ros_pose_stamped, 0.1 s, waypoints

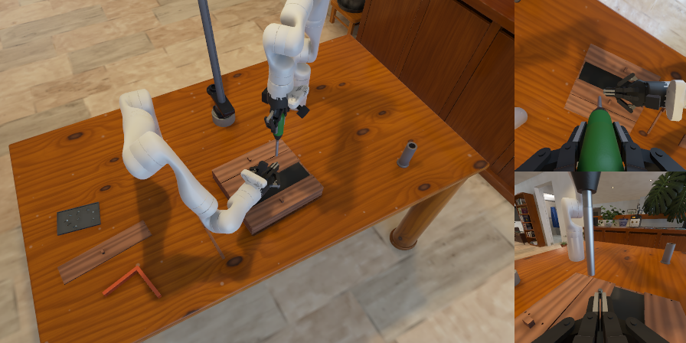R 414 18 888, -49 84 -24, 86 50 0, 2. L 383 42 1079, 1 0 -100, 50 -87 0, 39. Camera 1078 -391 1966, -51 27 -82, 45 89 1
right_pose: {position: {x: 0.4142, y: 0.0183, z: 0.8882}, orientation: {x: -0.393, y: -0.683, z: -0.305, w: 0.534}}
right_gripper: {position: 0.0017}
left_pose: {position: {x: 0.3829, y: 0.0424, z: 1.0793}, orientation: {x: -0.966, y: -0.260, z: -0.003, w: 0.001}}
left_gripper: {position: 0.0388}

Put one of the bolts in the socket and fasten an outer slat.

right_pose: {position: {x: 0.4080, y: 0.0282, z: 0.8872}, orientation: {x: -0.395, y: -0.683, z: -0.305, w: 0.533}}
right_gripper: {position: 0.0000}
left_pose: {position: {x: 0.3828, y: 0.0422, z: 1.0803}, orientation: {x: -0.966, y: -0.258, z: -0.003, w: 0.000}}
left_gripper: {position: 0.0000}
